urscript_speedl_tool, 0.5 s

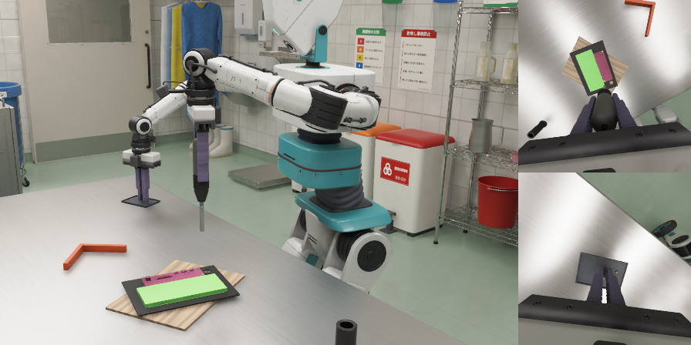R -402 621 1887, 0 100 0, 90 0 -43, 8. L -131 358 1272, 0 100 0, -24 0 97, 38. Base. Camera 1400, 0 27 96, 100 -1 0

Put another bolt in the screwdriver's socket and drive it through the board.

speedl(in_tool([-0.001, 0.000, 0.010, 0.00, 0.00, 0.00]), a=5) # right
rq_move(233) # right
speedl(in_tool([0.000, 0.000, 0.000, 0.00, 0.00, 0.00]), a=5) # left
rq_move(199) # left
set_base([0.000, 0.000, 0.000])
